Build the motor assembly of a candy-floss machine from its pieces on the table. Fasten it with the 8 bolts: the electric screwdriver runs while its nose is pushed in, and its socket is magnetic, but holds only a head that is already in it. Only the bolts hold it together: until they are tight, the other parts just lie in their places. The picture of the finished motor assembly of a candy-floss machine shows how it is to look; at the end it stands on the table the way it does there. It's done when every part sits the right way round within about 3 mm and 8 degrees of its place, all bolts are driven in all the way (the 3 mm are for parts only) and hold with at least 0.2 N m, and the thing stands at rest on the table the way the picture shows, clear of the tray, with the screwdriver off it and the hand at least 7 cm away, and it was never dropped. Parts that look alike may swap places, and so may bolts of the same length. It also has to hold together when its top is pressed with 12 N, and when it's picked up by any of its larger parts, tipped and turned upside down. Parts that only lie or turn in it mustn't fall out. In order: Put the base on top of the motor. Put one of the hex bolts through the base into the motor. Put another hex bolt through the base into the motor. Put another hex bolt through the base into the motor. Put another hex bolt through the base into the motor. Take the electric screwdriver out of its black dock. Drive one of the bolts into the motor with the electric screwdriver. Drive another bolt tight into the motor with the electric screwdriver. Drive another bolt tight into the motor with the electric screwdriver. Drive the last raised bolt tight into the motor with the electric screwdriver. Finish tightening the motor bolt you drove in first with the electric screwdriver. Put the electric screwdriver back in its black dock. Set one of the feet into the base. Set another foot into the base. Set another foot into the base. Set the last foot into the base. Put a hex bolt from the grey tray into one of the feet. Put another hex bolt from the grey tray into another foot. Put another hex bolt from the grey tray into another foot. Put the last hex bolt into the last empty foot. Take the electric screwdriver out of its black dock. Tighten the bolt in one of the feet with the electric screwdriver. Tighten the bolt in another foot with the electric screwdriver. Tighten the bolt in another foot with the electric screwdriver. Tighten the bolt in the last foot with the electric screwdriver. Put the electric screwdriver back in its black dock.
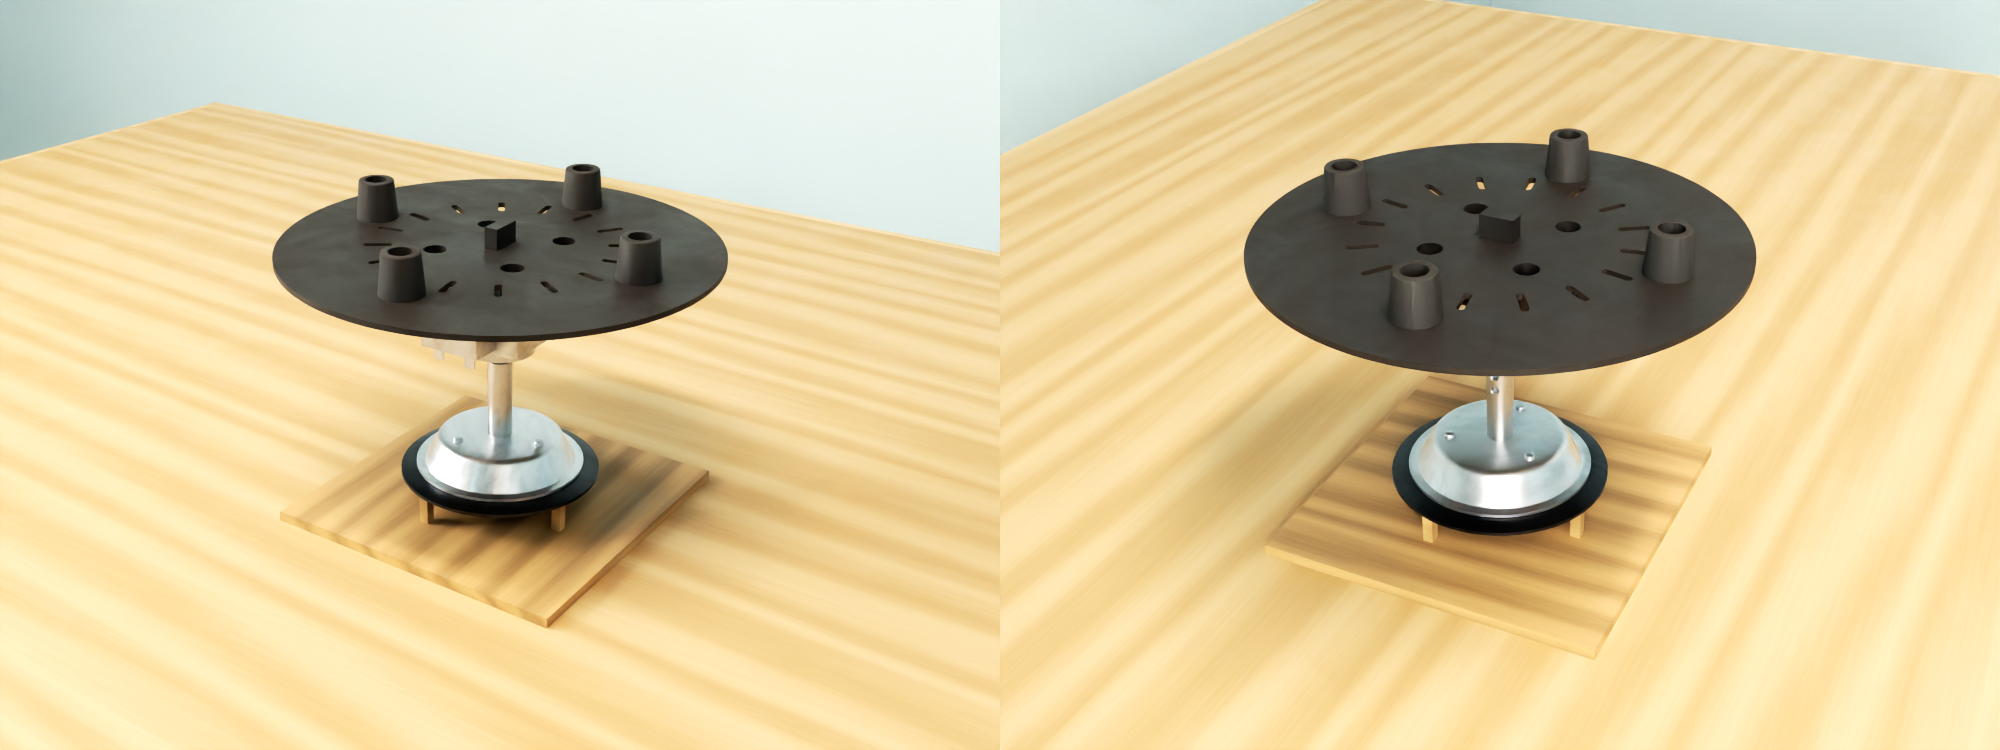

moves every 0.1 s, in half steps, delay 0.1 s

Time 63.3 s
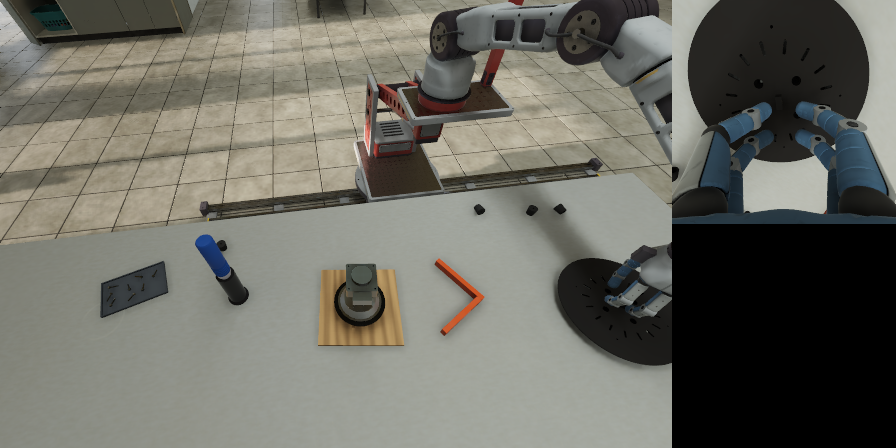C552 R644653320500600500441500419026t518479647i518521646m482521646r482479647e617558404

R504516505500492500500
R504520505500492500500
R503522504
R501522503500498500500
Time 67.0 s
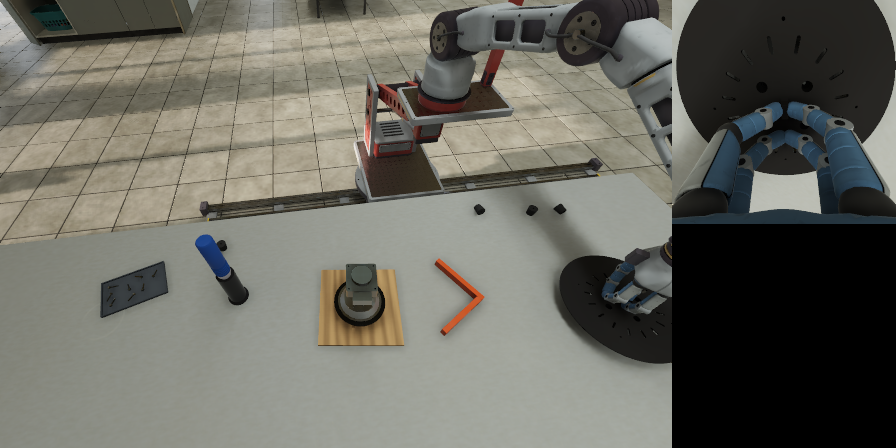C552 R642654321500600500446500416002t518492647i518510647m482506646r482495646e615555405

R427448503
R414450502
R408452504
R405456506500506500500
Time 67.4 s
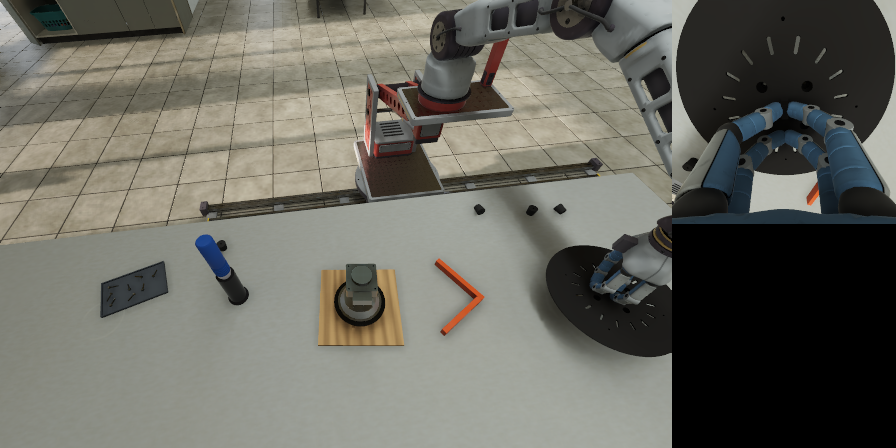C552 R626643321500600500446500416002t518492647i518510647m482506646r482495646e605544407

R405460506500514500500
R405464506500524500500
R407466507500532500500
R407466507500536500500
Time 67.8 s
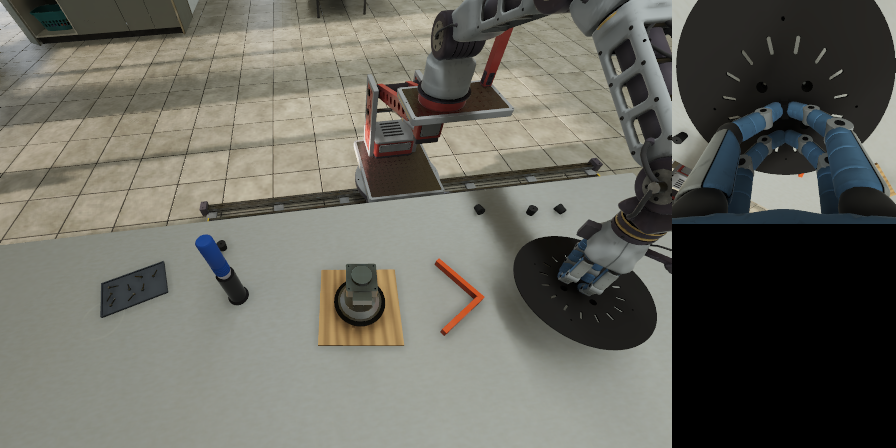C552 R605635322501600500435500424002t518492647i518510647m482506646r482495646e594536410

R404468508502536501500
R401468509502536501500
R400466506499536502500
R399468505499536502500
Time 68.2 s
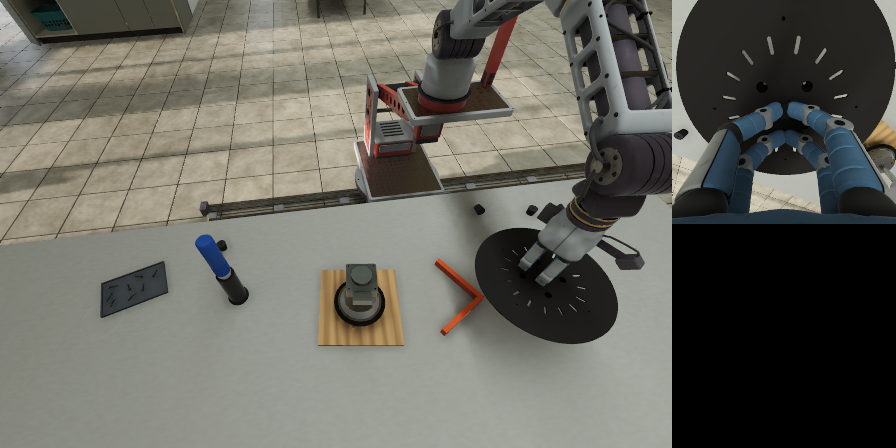C552 R584628324501600500417501444002t518492647i518510647m482506646r482495646e584532413

R396470506500536500500
R396472506500538500500
R396472506500538500500
R399474505502536501500
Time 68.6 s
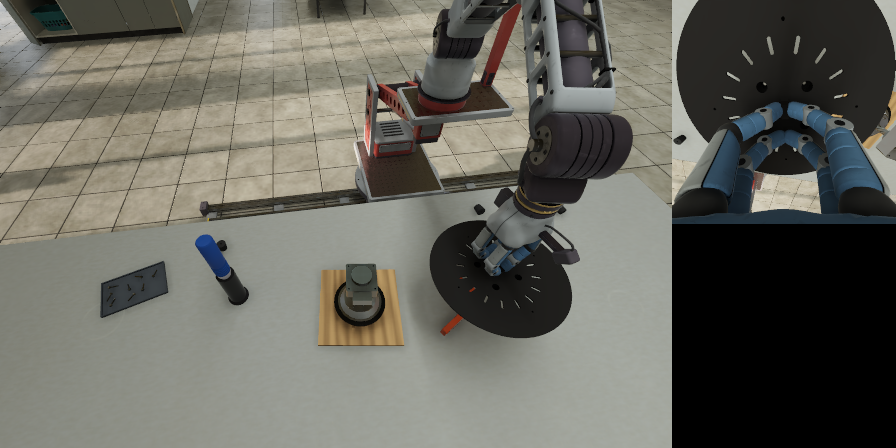C552 R561621325501600500405500470002t518492647i518510647m482506646r482495646e573531415

R400476506502536501500
R400480506500534500500
R399482508499530502500
R399490505499518502500
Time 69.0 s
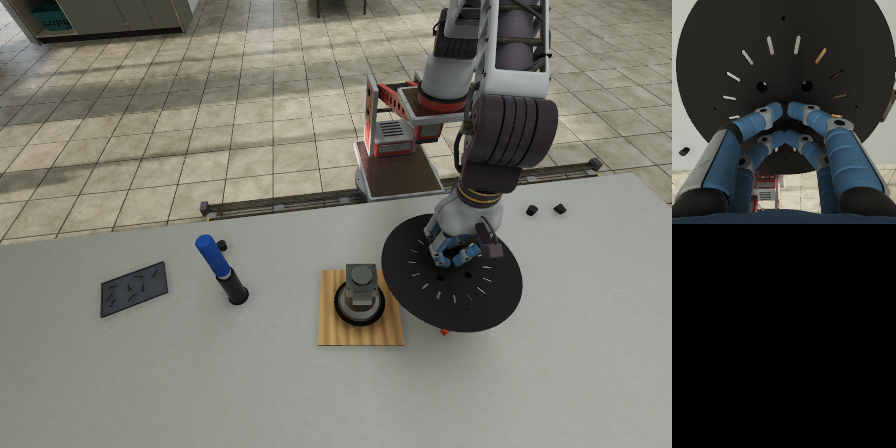C552 R539616326501600500400501496002t518492647i518510647m482506646r482495646e562533415

R396492506500508500500
R399498505500502500500
R406504504
R425514504
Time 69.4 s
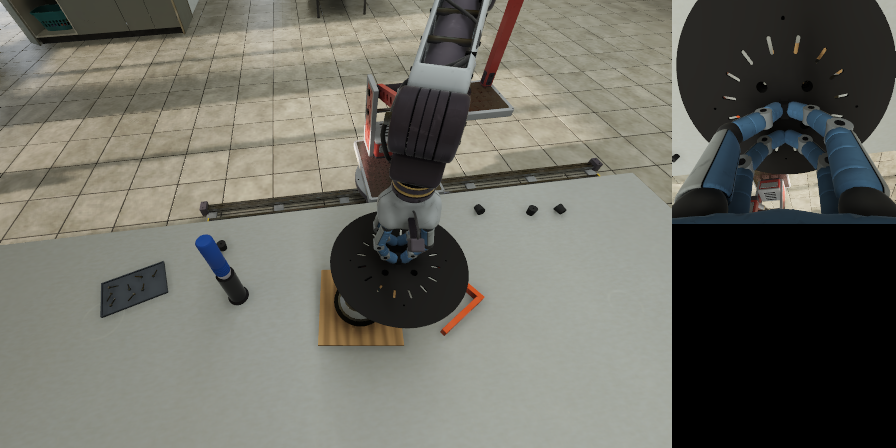C552 R517616327501600500400501502002t518492647i518510647m482506646r482495646e551541414

R445524504
R469526503
R486526501
R496516500
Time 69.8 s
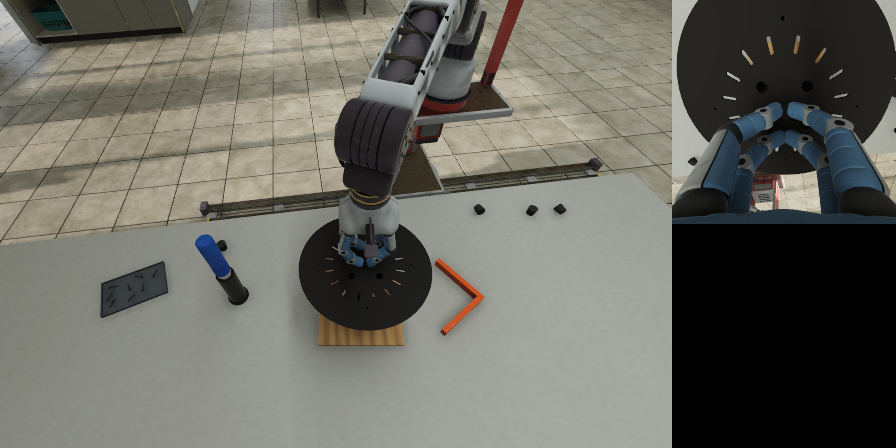C552 R507621328500600500400500501002t518492647i518510647m482506646r482495646e546547413

hold
hold
hold
Ri500477488
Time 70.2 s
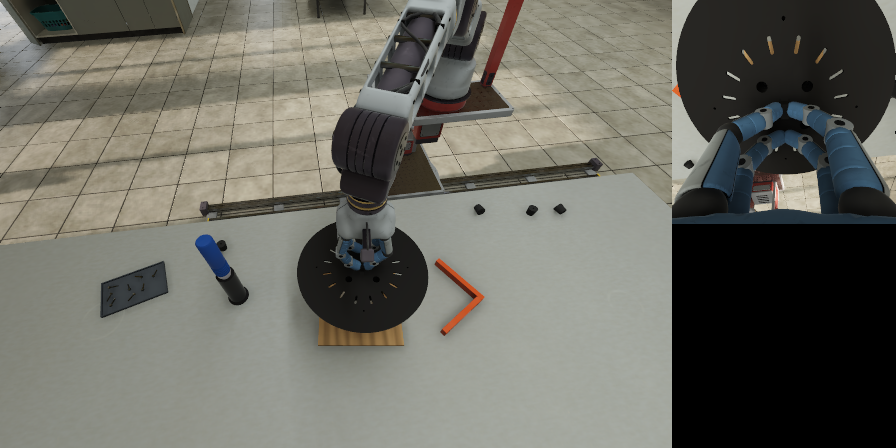C552 R507622328500600500400500501002t518492647i518510647m482506646r482495646e546547413

hold
hold
hold
hold
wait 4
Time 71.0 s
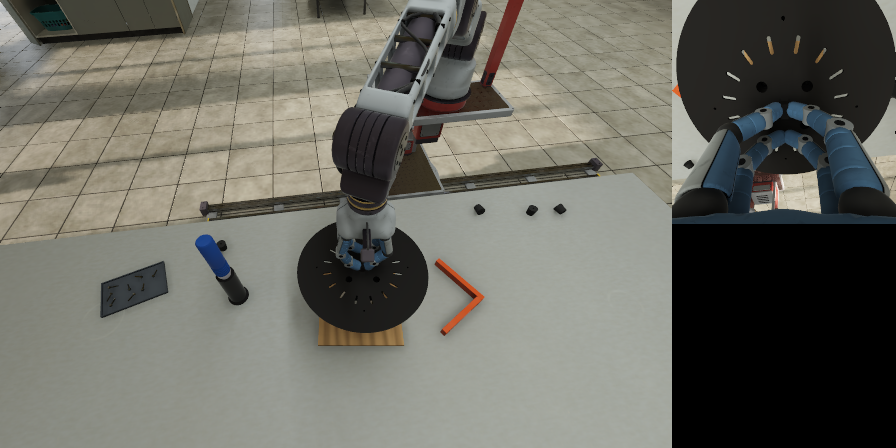C552 R507622328500600500400500501002t518492647i518510647m482506646r482495646e546547413

hold
hold
hold
hold
hold
hold
Rt500515493
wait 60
R500500500
R501504498
R501510498501500498500
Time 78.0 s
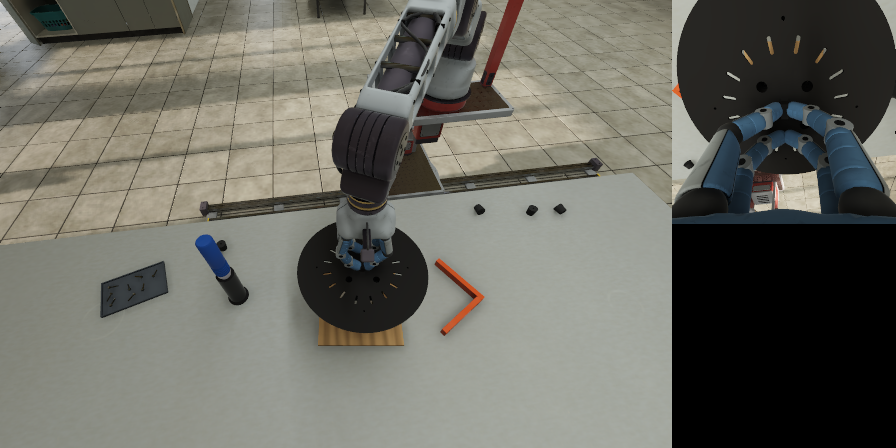C552 R507623328500600500400500502002t518492647i518510647m482506646r482495646e546547413

R499512497504500497500
R498510499
R500506500
hold
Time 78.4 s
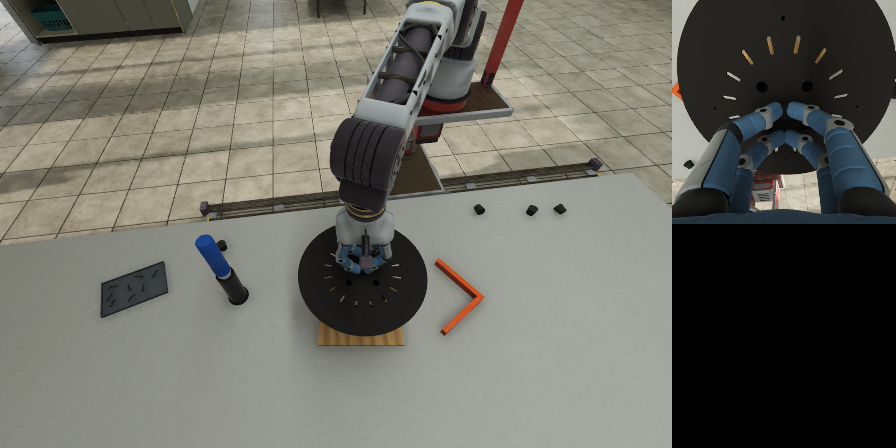C552 R507625327501600502400501502002t518492647i518510647m482506646r482495646e545550411

hold
hold
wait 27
R500500500
R500502500501500498500
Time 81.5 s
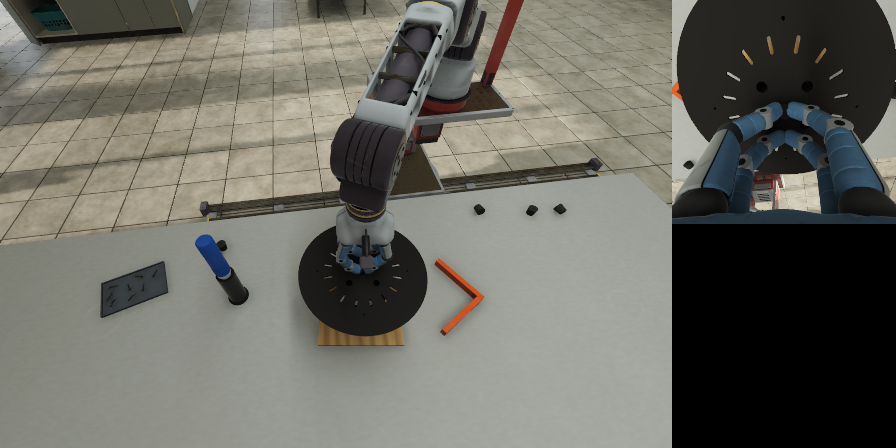C552 R507625327501600502400501502002t518492647i518510647m482506646r482495646e545550411

R500504500
hold
hold
hold
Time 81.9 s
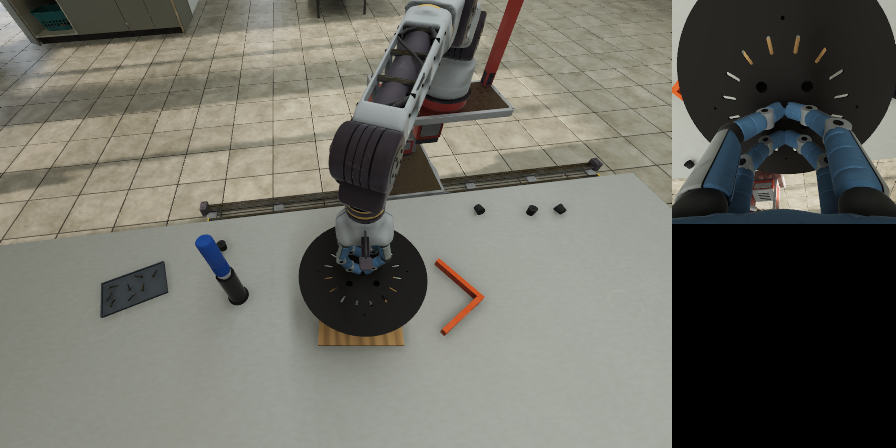C552 R507625327502600502400502502000t518494647i518508646m482505645r482496645e545551411

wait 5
Rt500507497i500489495m500490495r500510495
Rt500501500i500499500m500499500r500501500
Rt500499500i500501500m500501500r500499500
hold
Rt500499499i500500499m500500499r500500499
Ri500501499m500501499r500499499
Rt500497500i500503500m500502500r500498500
Rr500498500
Rm500502500r500497500
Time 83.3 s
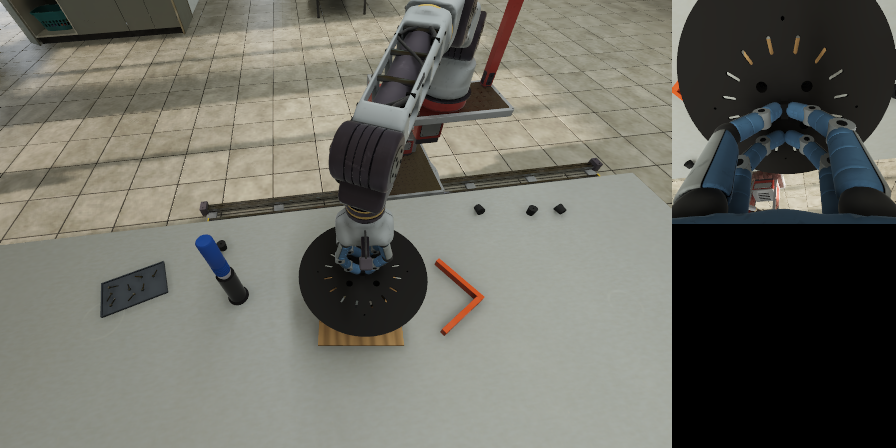C552 R507625327502600502400502502006t518490646i518512646m482508645r482493645e545551411

Rt500499500m500503501r500496501
Rt500497500i500503500m500505501r500494501
Rt500496500i500503501m500505501r500494501
R499498502
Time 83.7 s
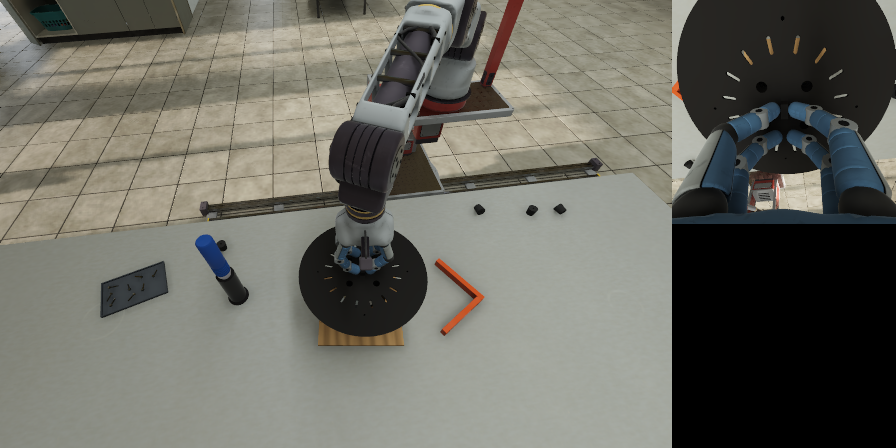C552 R507625327502600502400502502012t518487647i518514646m482512646r482488646e545551411

R500494500t500495500i500504500m500506500r500494500
R500490500t500497500i500502500m500504500r500496500
R501486498t500495500i500505500m500506500r500494500
R500480500t500496500
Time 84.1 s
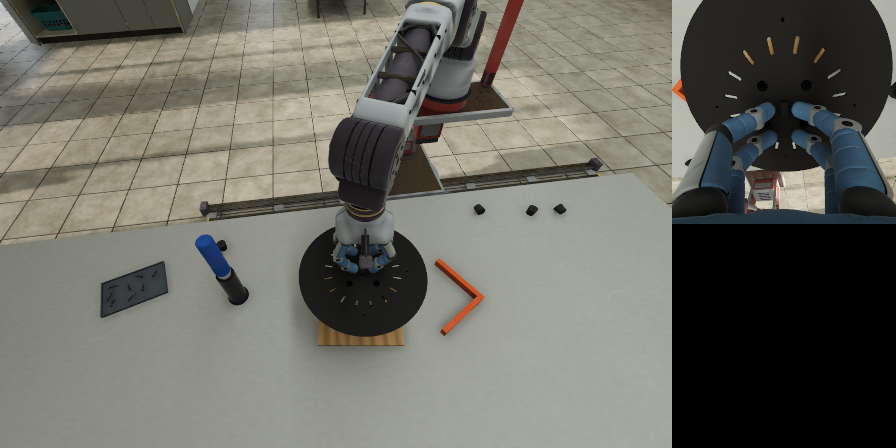C552 R507623327502600502400502502020t518482647i518517646m482518646r482482646e545550411

R500478500i500504500
R500480500i500502500
R500490500m500501500
hold
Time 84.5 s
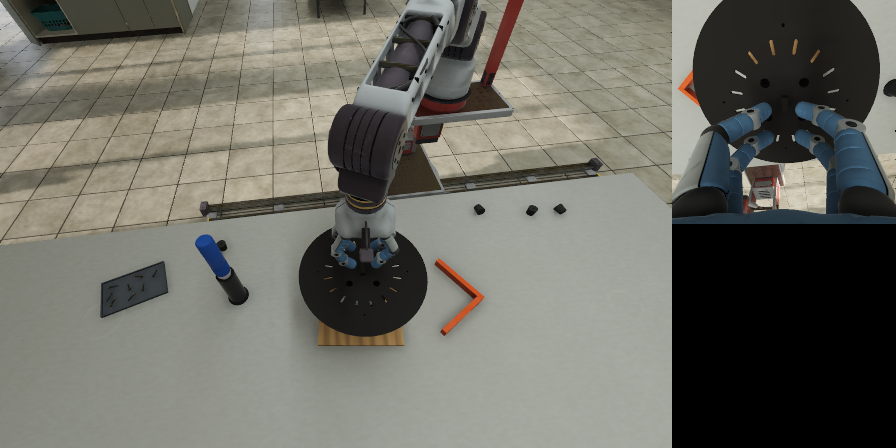C552 R507620327502600502400502502026t518479647i518521647m482521646r482480646e545550412

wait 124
Rt500496502i500504502m500504502r500495502
Rt500481505i500519505m500519505r500481505
Rt500467504i500537504m500537504r500462504
Rt500456498i500545498m500545498r500455498
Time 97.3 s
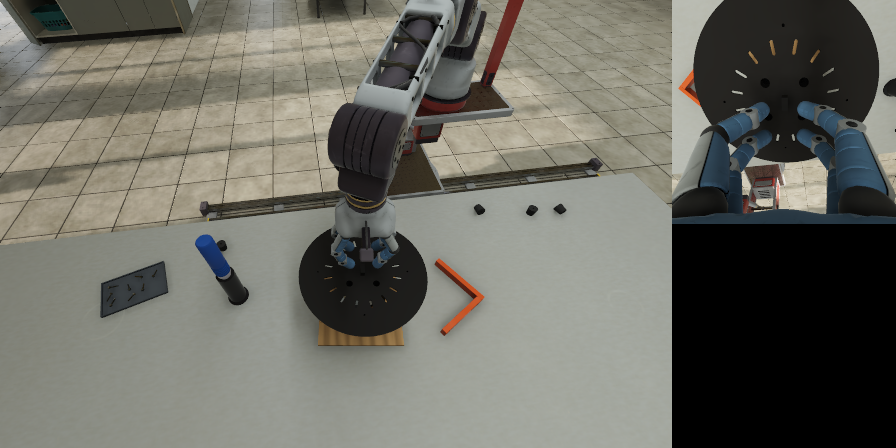C552 R507620327502600502400502502049t518467651i518532651m482532650r482468650e545550412

Rt500468496i500535495m500535495r500465495
Rt500480495
Rt500491498
Rt500496499
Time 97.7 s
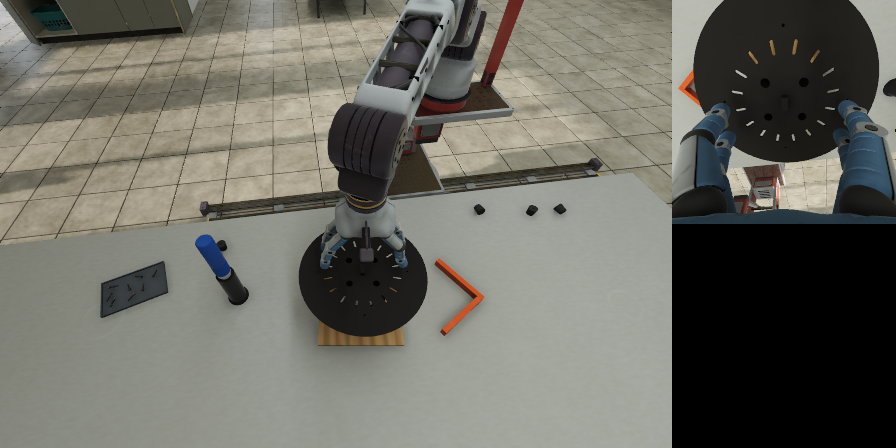C552 R507620327502600502400502502126t518427647i518573647m482573647r482427647e545550412

Rt500499500
Rt500501500
hold
hold
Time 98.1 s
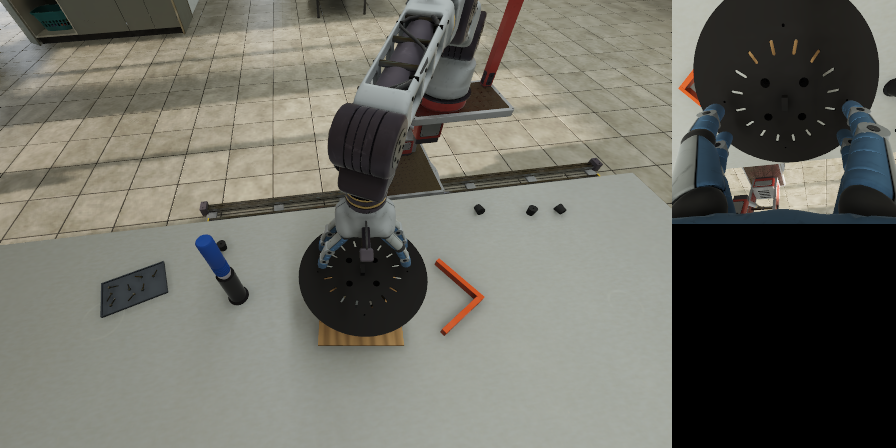C552 R507620327502600502400502502126t518426647i518574647m482574647r482426646e545550412

hold
R500492500
R500478500
R500464500
R499450502
R499442502
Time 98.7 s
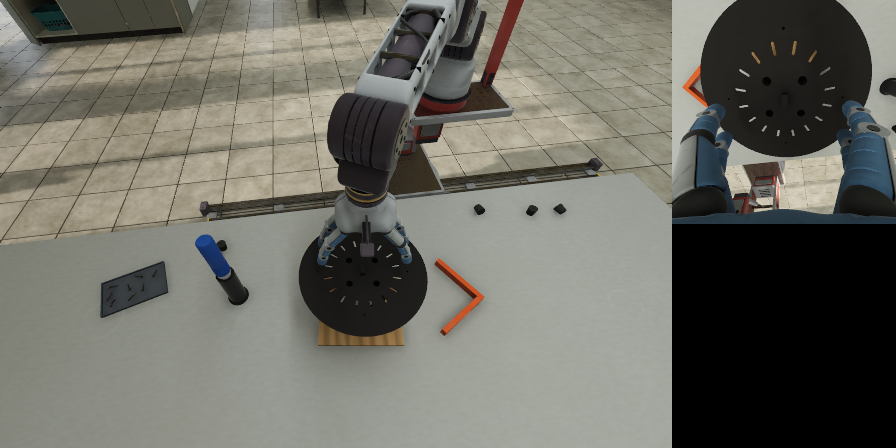C552 R507614327502600502400502501126t518426647i518574647m482574647r482426646e545549412

R499444502
R500454500
R500464500
R501476498
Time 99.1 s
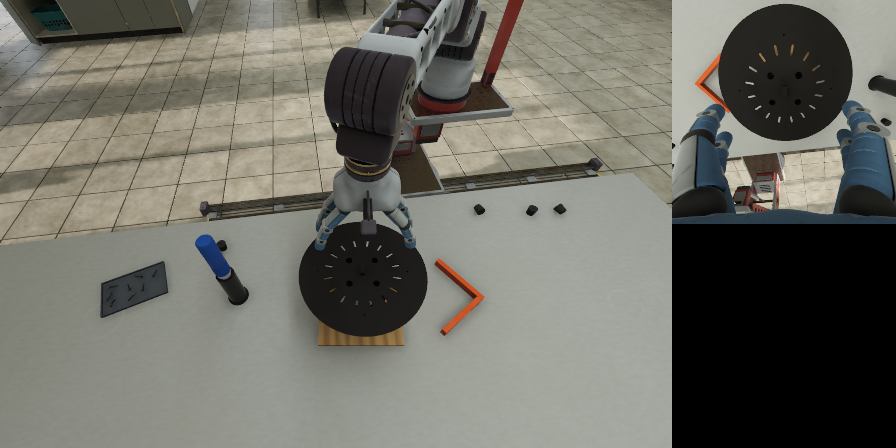C552 R507603327502600502400502501126t518426647i518574647m482574647r482426646e545550411

hold
R500498500
hold
R500500500
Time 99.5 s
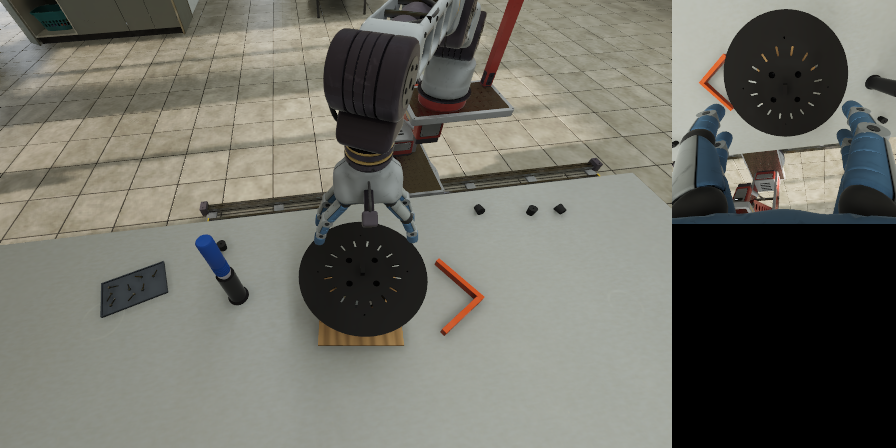C552 R507600327502600502400502501126t518426647i518574647m482574647r482426646e545551411

hold
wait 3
B500497500
B500489500
B500479500
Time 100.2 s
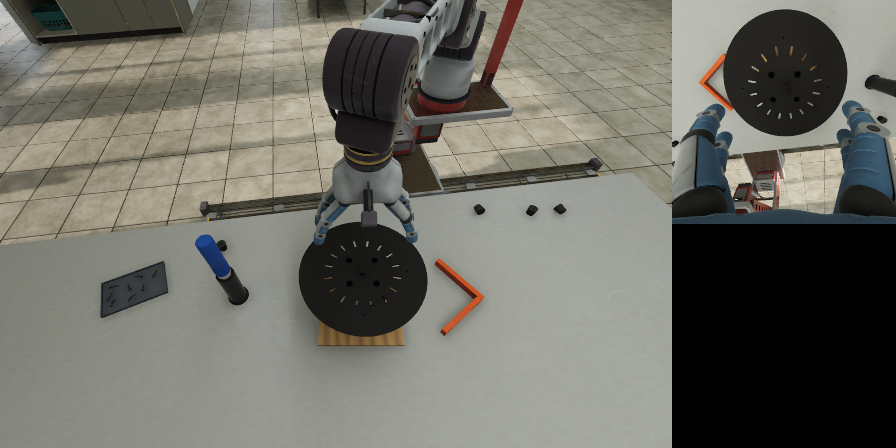C552 R505600327502600502400502501126t518426647i518574647m482574647r482426646e543551411

B500470500
B500461500
B500453500
B500447500
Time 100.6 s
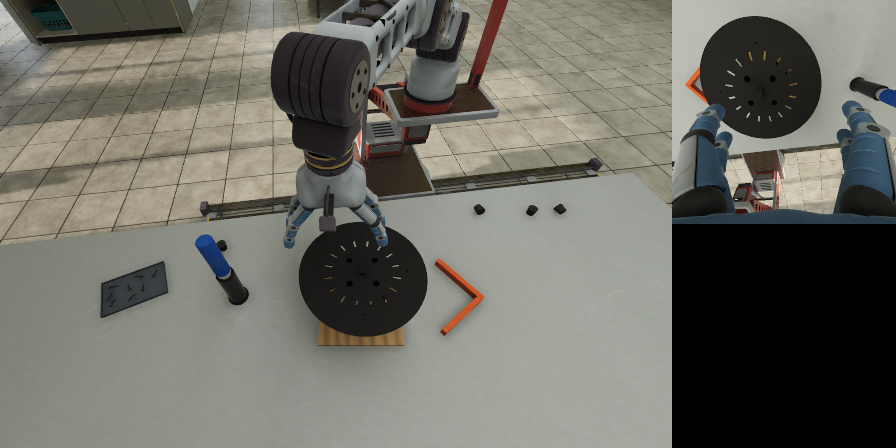C552 R489600325502600502400502501126t518426647i518574647m482574647r482426646e527551409

B500441500
B500437499
B500433499
B500432500
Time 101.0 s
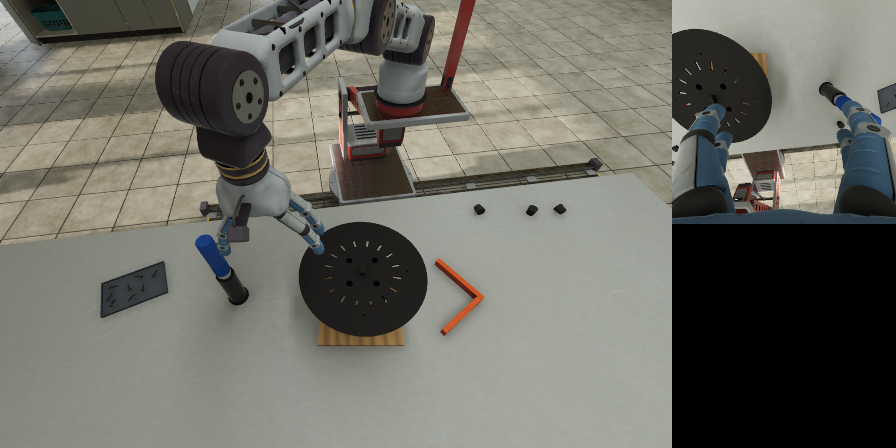C552 R462600322502600502400502502126t518426647i518574647m482574647r482426646e500551405

B500431500
B500433500
B500435500
B500439500
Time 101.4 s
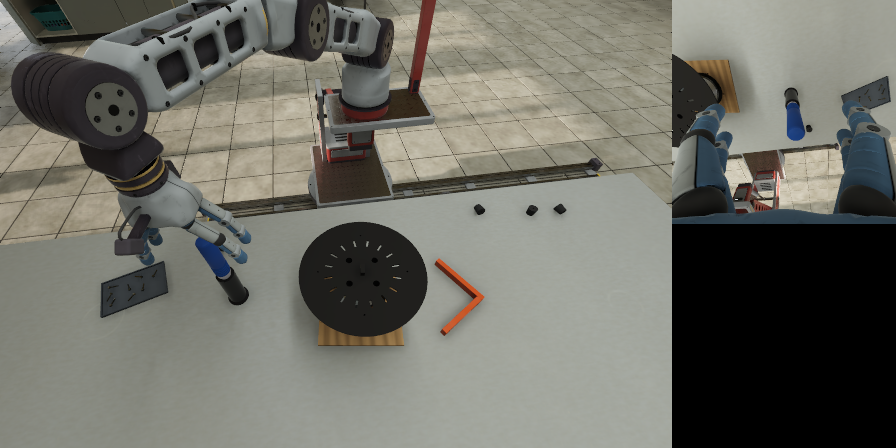C552 R432600318502600502400502502126t518426647i518574647m482574647r482426646e471551402

B500444500
B500451500
B500458500
B500466499
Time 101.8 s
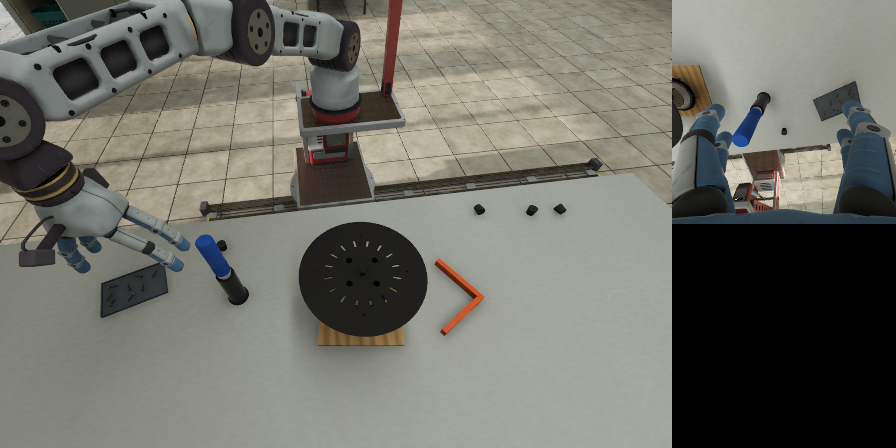C552 R410600316502600502400502502126t518426647i518574647m482574647r482426646e449551399

B500475499
B500484500
hold
hold
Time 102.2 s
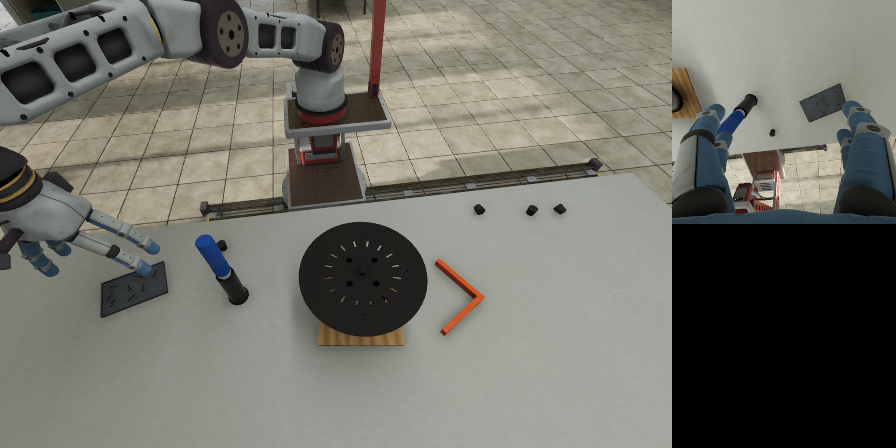C552 R402600315502600502400502502126t518426647i518574647m482574647r482426646e441551398

hold
hold
hold
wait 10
R493504505
